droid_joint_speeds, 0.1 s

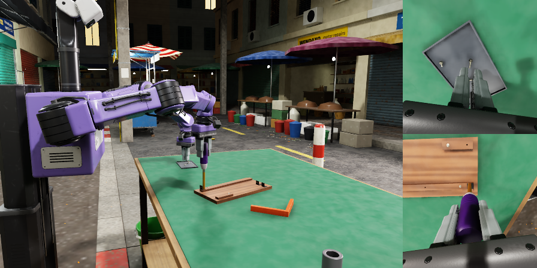R joints 104 -6 75 60 -38 -99 -29, 520 104 934, -1 2 -100, -84 -54 0, 31. L joints 116 37 -12 57 12 -63 35, 519 594 803, 0 0 -100, -80 60 0, 9. Torso joints 695. Base. Camera 268 -1093 1203, 20 97 -15, 98 -20 0

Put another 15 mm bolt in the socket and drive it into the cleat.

[0.00, 0.00, 0.00, 0.00, 0.00, 0.00, 0.00, 0.77, 0.00, 0.00, 0.00, 0.00, 0.00, 0.00, 0.00, 0.79, 0.000, 0.000, 0.000, 0.00]
